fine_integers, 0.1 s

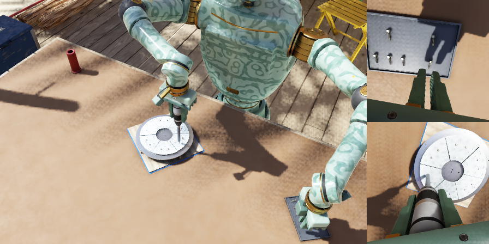R 537 -45 187, 0 1 -100, 1 -100 -1, 33. L 608 442 41, -1 0 -100, 85 52 -1, 9. Base. Camera 1157 340 976, -57 -34 -75, -51 86 0
53746,-4519,18684,-31357,-106,13,3259,60805,44153,4147,-15401,-27356,101,899,0,0,0

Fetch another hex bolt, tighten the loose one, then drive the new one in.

53700,-4473,19003,-31350,-115,-3,2259,60811,44249,3768,-15370,-27385,39,950,13,1,0
